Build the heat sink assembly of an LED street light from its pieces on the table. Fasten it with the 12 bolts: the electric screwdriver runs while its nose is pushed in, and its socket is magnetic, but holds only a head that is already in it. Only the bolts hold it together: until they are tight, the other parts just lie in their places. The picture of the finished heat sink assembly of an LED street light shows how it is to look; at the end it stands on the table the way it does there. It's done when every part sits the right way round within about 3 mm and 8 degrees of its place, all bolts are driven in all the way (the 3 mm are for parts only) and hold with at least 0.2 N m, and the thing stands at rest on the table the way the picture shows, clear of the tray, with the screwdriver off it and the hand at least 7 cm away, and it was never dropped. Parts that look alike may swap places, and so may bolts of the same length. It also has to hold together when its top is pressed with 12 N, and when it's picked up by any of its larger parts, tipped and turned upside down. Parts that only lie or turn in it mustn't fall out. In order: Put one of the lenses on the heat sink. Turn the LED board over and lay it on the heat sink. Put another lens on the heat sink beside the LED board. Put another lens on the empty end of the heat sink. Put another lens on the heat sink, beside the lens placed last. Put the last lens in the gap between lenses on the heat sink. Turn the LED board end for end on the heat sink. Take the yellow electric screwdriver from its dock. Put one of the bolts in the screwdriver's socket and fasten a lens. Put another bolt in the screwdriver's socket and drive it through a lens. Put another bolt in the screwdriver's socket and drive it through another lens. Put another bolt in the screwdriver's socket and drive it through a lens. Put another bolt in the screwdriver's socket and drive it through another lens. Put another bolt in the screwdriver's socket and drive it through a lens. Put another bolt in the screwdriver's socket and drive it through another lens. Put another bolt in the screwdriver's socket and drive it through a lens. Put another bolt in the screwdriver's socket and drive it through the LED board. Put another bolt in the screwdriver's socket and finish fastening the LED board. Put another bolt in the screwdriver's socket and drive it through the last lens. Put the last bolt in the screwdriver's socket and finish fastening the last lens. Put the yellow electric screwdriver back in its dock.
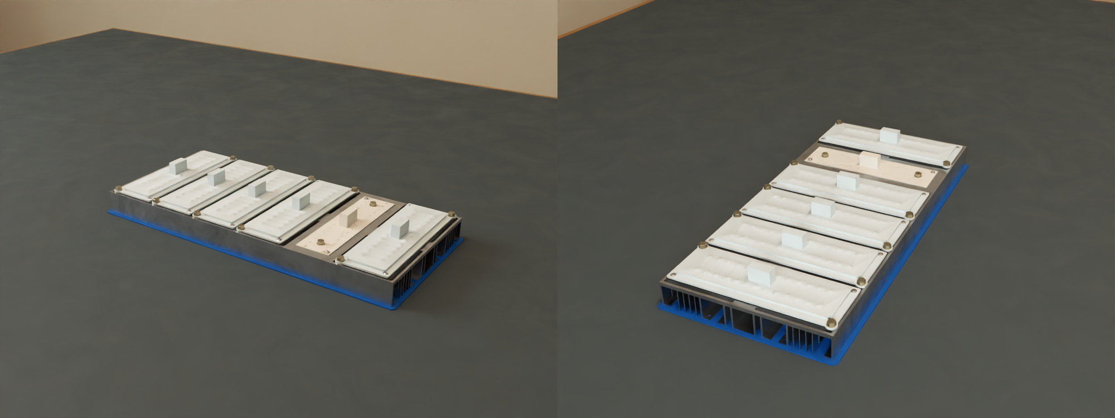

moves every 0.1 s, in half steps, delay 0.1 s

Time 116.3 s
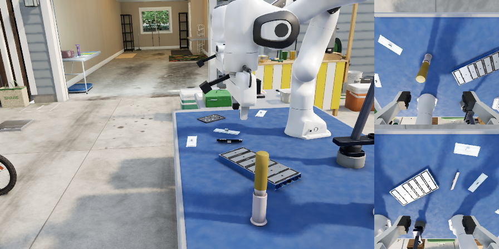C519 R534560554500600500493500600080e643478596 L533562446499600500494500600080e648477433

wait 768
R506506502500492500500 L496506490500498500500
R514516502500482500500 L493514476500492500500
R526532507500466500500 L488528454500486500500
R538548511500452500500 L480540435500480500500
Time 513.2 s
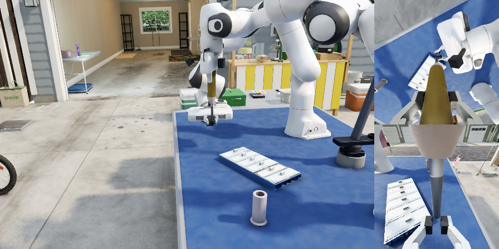C519 R523605553506525403400501494012e588495614 L523559553500600500535500594035e602501464

R500498512
R497494528
R496496552504500502500 L502496488
R498504570512498504500 L505494474
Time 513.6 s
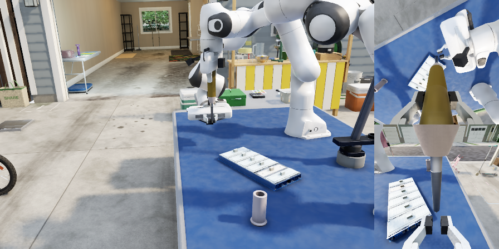C519 R522604557506525403400500494012e589494615 L523559553500600500535500594035e602501464

R497514590522498509500 L525504485
R497524602532498511500 L554524512
R498530610538496511500 L579540535
R498530612540494511497 L585544537
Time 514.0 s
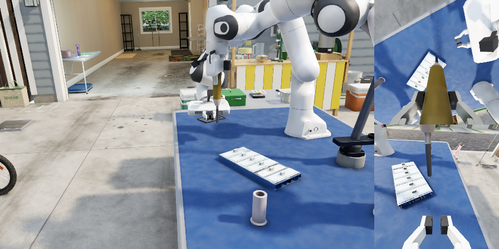C519 R522609580505546411401495491012e593491619 L532564553500600501535500594035e608495461

R498528614540494509507 L589544523
R496526612540494509500 L592544501
R494524610540494509500 L591544477
R492522610538494509500 L585548463
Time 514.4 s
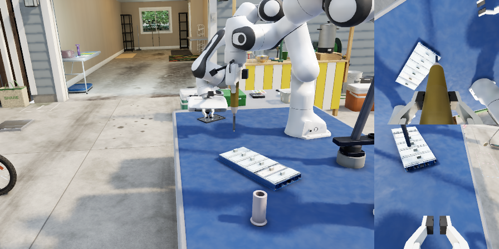C519 R522614601505566425401491486009e595490620 L549573555500600501535499594035e614491460

R494520612536494509500 L567552462
R496520616536494509500 L545552471
R498522614536494507500 L523542483
R498524612538492507500 L508528494
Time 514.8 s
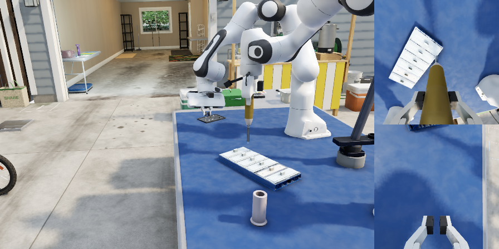C519 R521618626503583444403490479009e596490623 L562584548500600501535499594035e622486456

R496528610540492507500 L502514500
R494530610540492507500
R494534608540490505500e474518499
R494538606540490505500
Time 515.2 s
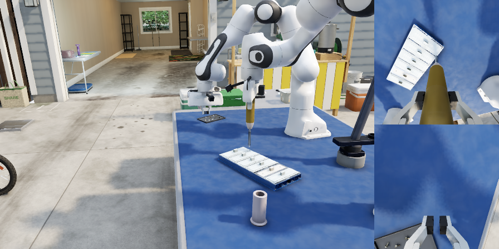C519 R521624649502595469405492471009e594492625 L563587548500600501535499594035e621486456

R495538598538492505500
R497536590534494505500
R498530566526494503500
R499524540518496503500
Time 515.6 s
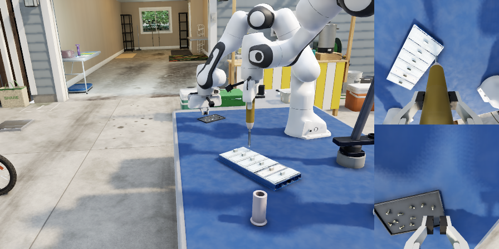C519 R521632670500600493407498463009e587497626 L563587548500600501535500594035e621486456

R497514518510498502500
hold
R500500500502500500500
hold
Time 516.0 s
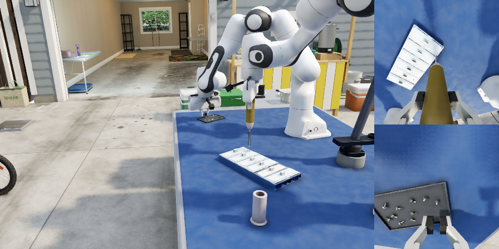C519 R520634673500600499407499462009e585499627 L563587548500600500535500594035e621486456

hold
hold
hold
hold
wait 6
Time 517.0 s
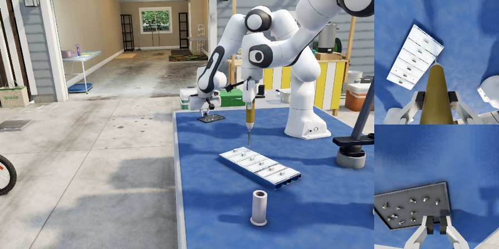C519 R521634673500600499407499462009e585499626 L563587548500600500535500594035e621486456

hold
hold
hold
hold
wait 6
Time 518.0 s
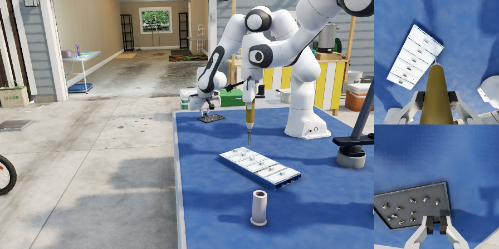C519 R521634673500600499407499462009e585499626 L563587548500600500535500594035e621486456

hold
hold
hold
hold
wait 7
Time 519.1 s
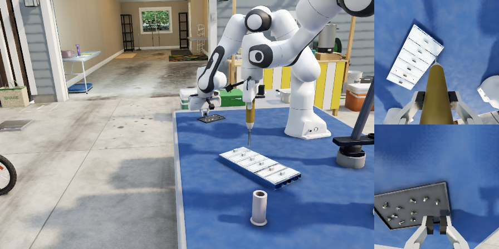C519 R521634673500600499407499462009e585499626 L563587548500600500535500594035e621486456

hold
hold
hold
hold
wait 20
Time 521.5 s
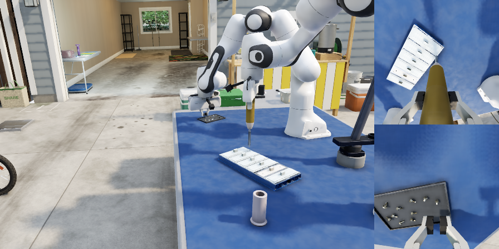C519 R521634673500600499407499462009e585499626 L563587548500600500535500594035e621486456

hold
hold
hold
hold
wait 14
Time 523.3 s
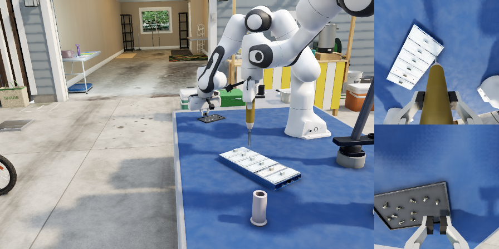C519 R521634673500600499407499462009e585499626 L563587548500600500535500594035e621486456

hold
hold
hold
hold
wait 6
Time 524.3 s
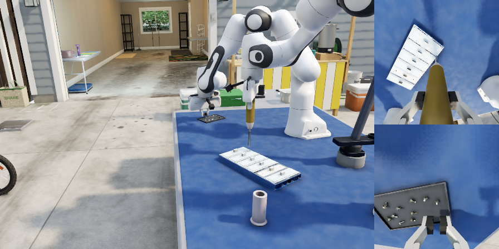C519 R521634673500600499407499462009e585499626 L563587548500600500535500594035e621486456

hold
hold
hold
hold
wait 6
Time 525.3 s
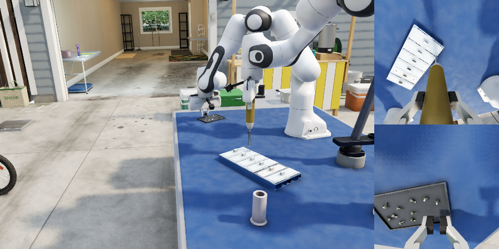C519 R521634673500600499407499462009e585499626 L563587548500600500535500594035e621486456

hold
hold
hold
hold
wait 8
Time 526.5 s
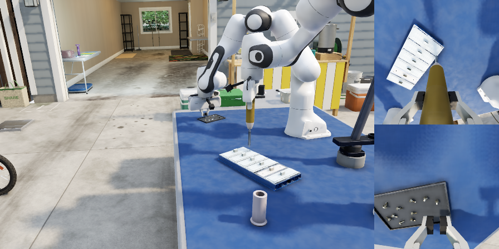C519 R521634673500600499407499462009e585499626 L563587548500600500535500594035e621486456

hold
hold
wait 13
L500500498
L502506496
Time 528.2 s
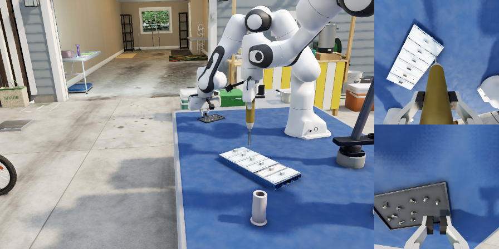C519 R521634673500600499407499462009e585499626 L563587548500600500535500594035e621486456

L504510494
L504512496
L502510500
L500506500
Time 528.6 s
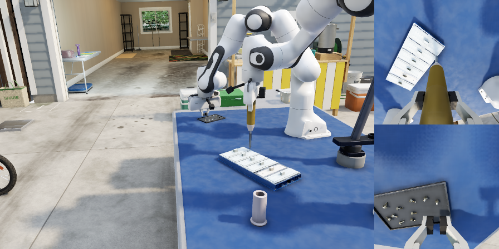C519 R521634673500600499407499462009e585499626 L563589547500600501535499594035e621486456

L500504500
L500504500
L500504500
hold
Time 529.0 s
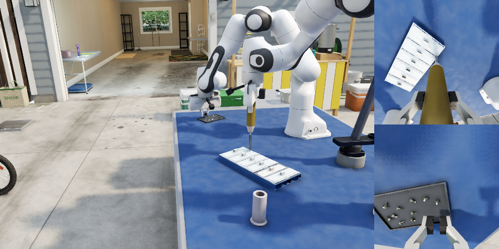C519 R521634673500600499407499462009e585499626 L563591547500600500535500594035e620487457

hold
hold
hold
Le506498504
hold
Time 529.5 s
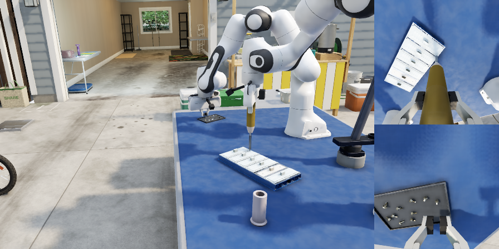C519 R521634673500600499407499462009e585499626 L563591547500600500535500594035e620487457

hold
hold
hold
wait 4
R500504500 L500500500
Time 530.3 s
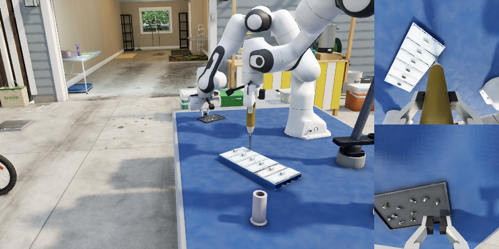C519 R521634673500600499407499462009e585499626 L563591547500600500535500594035e621487457

R500516500 L500504500
R500526500 L500510500
R500526500 L500514500
R498520500 L500516500
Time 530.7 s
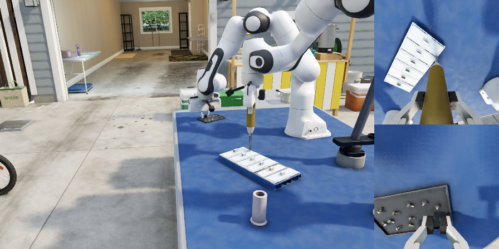C519 R521638673500600499408500462009e582502627 L563592547500600500535500594035e620487458

R498516500
R498510500
R500508500 L502512498
R500506500
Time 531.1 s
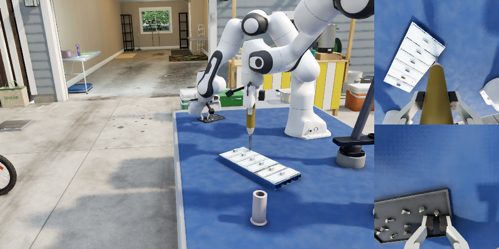C519 R520641673500600499407500462009e581503628 L563593547501600500535500594035e620487458

hold
hold
R500500498500500500497
hold
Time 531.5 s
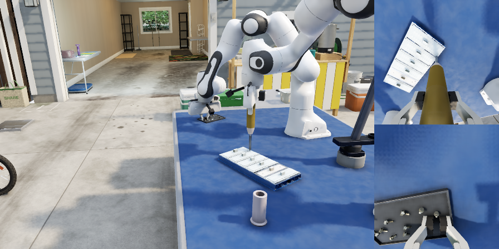C519 R520641673500600500407500462009e581504628 L563593547500600500535500594035e620487458

hold
hold
R500500500500500500497
hold
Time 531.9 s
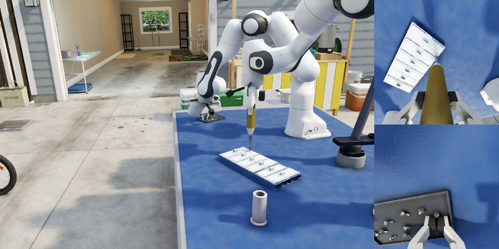C519 R520641673500600500407500462002e581504628 L563593547500600500535500594035e620487458

hold
R500500500500500500507
hold
hold
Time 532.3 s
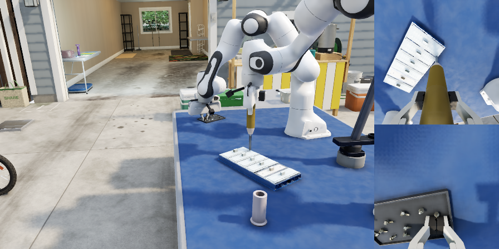C519 R520641673500600500407500462001e581504628 L563593547500600500535500594035e620487458

L500510498
hold
hold
L502510500
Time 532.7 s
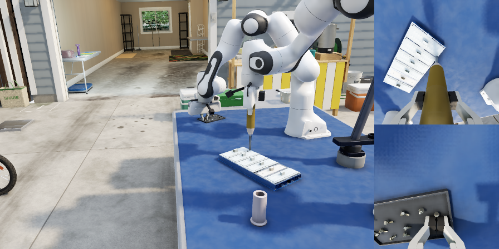C519 R520641673500600500407499462002e581504628 L563593547500600500535499594035e620487458

hold
hold
L500512498
hold
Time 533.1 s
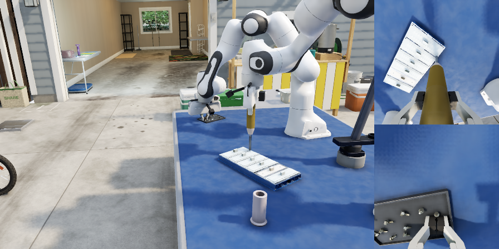C519 R520641673500600500407499462002e581504628 L563593547500600500535500594035e620487458

hold
hold
hold
hold
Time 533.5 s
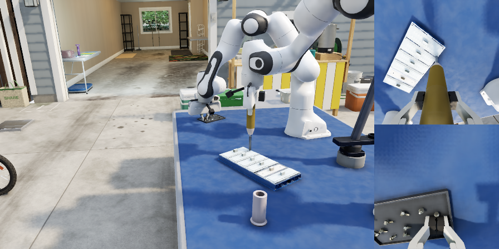C519 R520641673500600500407499462002e581504628 L563593547500600500535500594035e619487458

hold
hold
hold
hold
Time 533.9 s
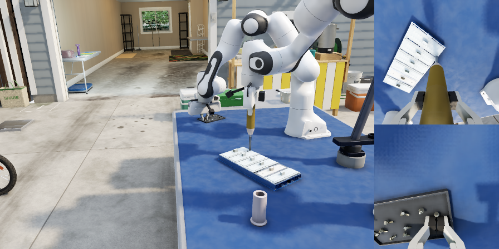C519 R520641673500600500407500462002e581504628 L563593547500600500535500594034e619487458

hold
hold
hold
hold
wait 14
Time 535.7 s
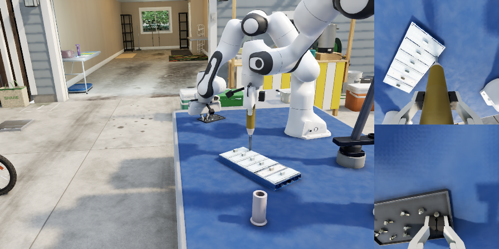C519 R520641673500600500407499462002e581504628 L563593547500600500535500594035e619487458

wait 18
R500496500 L500506498
R500482500 L500492498
R500462500498500500500 L500472498
R500438502494502500500 L500448498
R500422498486504498500e544458491 L488428498
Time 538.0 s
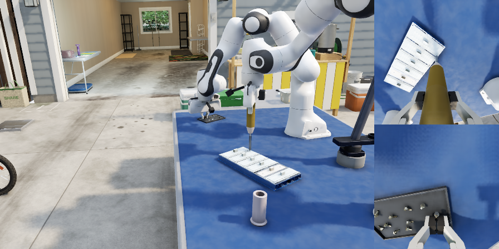C519 R520637673500600499407499462002e583501627 L563591547500600500535499594035e621487457

R507412480472506497500 L460422493
R516418452464508495500 L430428486
R528440427464508495500 L413432483
R539466403468506495500 L409436481
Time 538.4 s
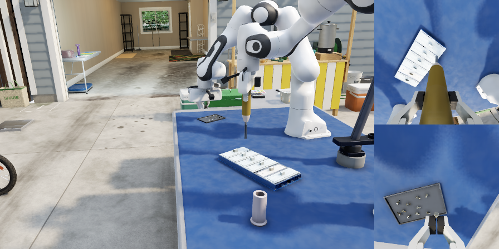C519 R522620669500598483406494467002e594492627 L556576546500600500535500594035e623485455

R545484397470506495500 L407438479
R545488395468506493500 L411440479
R544494393468506493500 L415444481
R538494391468506493500 L426450488
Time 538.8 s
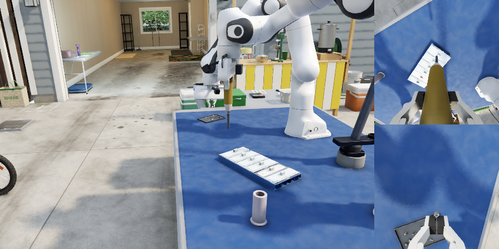C519 R531615645502591459404491474002e605485623 L534562541500600500535500594035e614489455

R532494387468506493500 L448464494
R528492385468506493500 L470480501500500502500
R520488385466506493500 L488492502
R512484384466506491500
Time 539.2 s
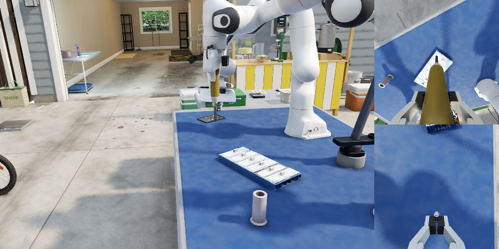C519 R537613624503581442402490480002e608483620 L524555540500600500535500594035e610492457

R502484386466504491500
R494486390466504491500
R486490391468504491500
R478490391468504493500
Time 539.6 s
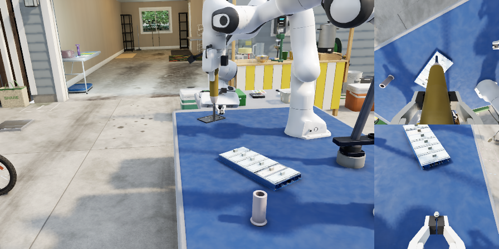C519 R537610597505563423401492487002e606484617 L524555540500600500535500594035e610492457

R470492389468504493500
R464490391468506491500
R462488393468504491500
R463488399470504491500
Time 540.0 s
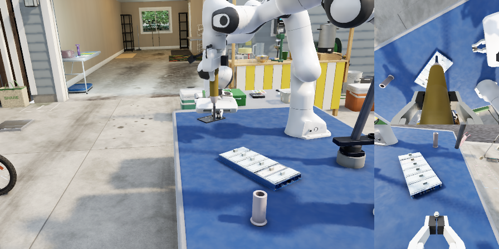C519 R531608577506547412401495491002e599487615 L524555540500600500535500594035e610492457

R467490407474504493500
R471492419478504493500
R480496443484502495500
R491500466490502498500
